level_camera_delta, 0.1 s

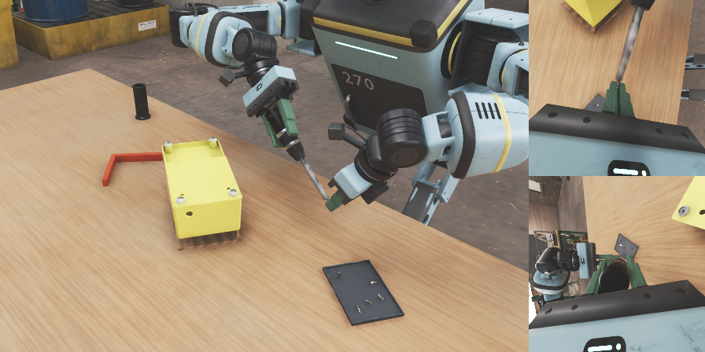R 39 429 881, 28 58 -76, -59 73 34, 33. L 130 526 798, -39 83 39, 71 0 71, 2. Base. Camera 656, 0 51 86, 100 0 0

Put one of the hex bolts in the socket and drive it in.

R502502498500500500467 L500500500500500500503 B500500500
